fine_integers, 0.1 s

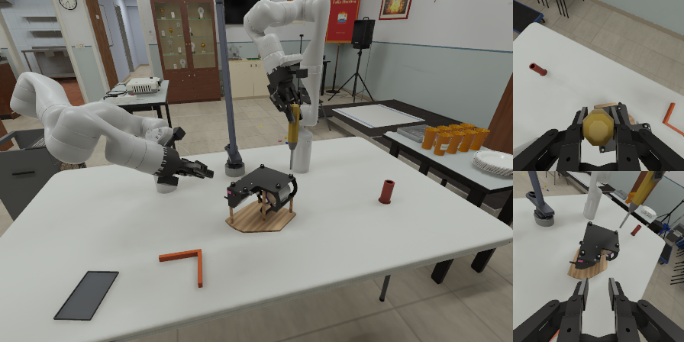R 497 -172 1054, -39 71 -58, 70 64 32, 30. L 388 139 1163, 44 25 -86, 49 -87 0, 32. Camera 1146 -180 1410, -85 22 -49, 25 97 -1
49673,-17152,105412,-7648,-21906,-7995,3006,38841,13885,116346,-28113,-7419,-7584,3178

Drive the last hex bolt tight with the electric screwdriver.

49672,-17134,105417,-7646,-21912,-7985,3007,38612,14173,116246,-28078,-7454,-7548,2215
